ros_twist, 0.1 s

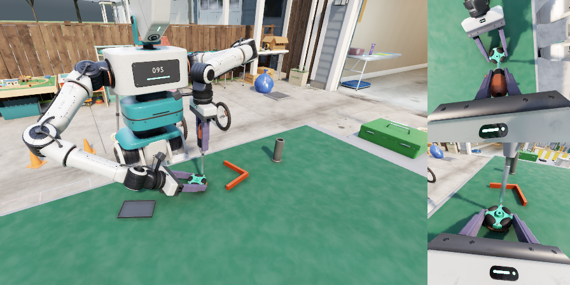R 442 -4 18, -1 89 -46, 100 0 -2, 77. L 443 23 179, 0 0 -100, -99 17 0, 30. Base. Camera 1038 -371 583, -70 53 -48, 59 81 2

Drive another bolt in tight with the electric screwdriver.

right_twist: {linear: {x: 0.000, y: 0.000, z: 0.000}, angular: {x: 0.00, y: 0.00, z: 0.00}}
right_gripper: {position: 0.067}
left_twist: {linear: {x: -0.001, y: 0.010, z: -0.030}, angular: {x: 0.00, y: 0.00, z: 0.00}}
left_gripper: {position: 0.020}
cmd_vel: {linear: {x: 0.000, y: 0.000}, angular: {z: 0.00}}
